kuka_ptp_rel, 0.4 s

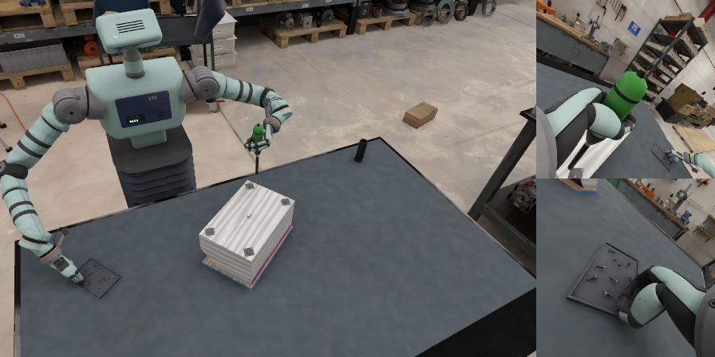R joints 11 55 -20 89 89 -51 -1, 448 -358 -1, -8 19 -98, 93 36 0, 0, tips 15 33 89, 16 45 90, 5 36 60. L joints -1 65 20 120 132 -56 62, 410 277 367, 0 -98 -22, -99 -2 11, 0, tips 13 -35 102, 18 -40 103, 4 -39 102. Torso joints 266. Base. Camera 1314 -112 1151, -64 34 -69, 42 90 5

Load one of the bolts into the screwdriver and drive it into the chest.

R: SET_middle({middle_x 0.1, middle_y 0.1, middle_z -3.1})
